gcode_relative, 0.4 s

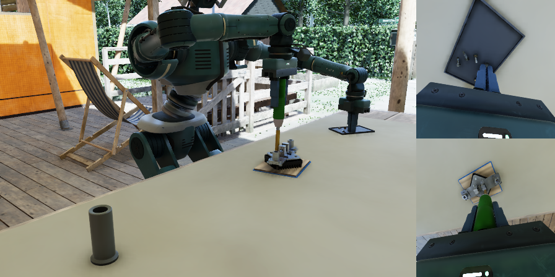R 439 -84 195, 0 0 -100, 0 -100 0, 31. L 447 453 15, 0 0 -100, 98 -22 0, 3. Base. Camera 1005 -1003 379, -65 71 -26, 74 67 -1

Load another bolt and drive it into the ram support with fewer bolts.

T1 G91 G1 X0.4 Y0.1 Z-0.8 A0.0 B0.0 C0.0 S0.0
T2 G91 G1 X0.0 Y0.0 Z0.0 A0.0 B0.0 C0.0 S0.2
